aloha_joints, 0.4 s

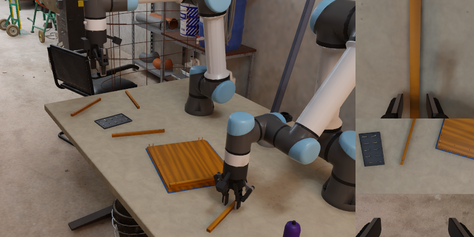R joints -2 11 80 91 90 -2, 635 -308 1094, 0 0 -100, 0 100 0, 85. L joints 3 6 136 142 90 24, 438 266 795, 0 0 -100, 36 -93 0, 32. Camera 1157 989 1547, -51 -75 -43, -83 55 4
[0.055, 0.109, 2.372, 2.475, 1.573, 0.420, 0.38, -0.042, 0.184, 1.404, 1.589, 1.571, -0.042, 1.00]

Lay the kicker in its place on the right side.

[0.055, 0.131, 2.381, 2.511, 1.575, 0.421, 0.41, -0.042, 0.184, 1.404, 1.588, 1.571, -0.042, 1.00]
